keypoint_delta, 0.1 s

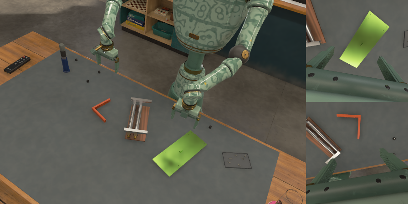R -168 879 1109, 0 100 0, -86 0 52, 110. L 245 948 806, 1 100 4, 89 1 -46, 110. Base. Camera 1930, 7 71 70, 100 -9 0

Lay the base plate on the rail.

R500500500 L510500484488500478510500515
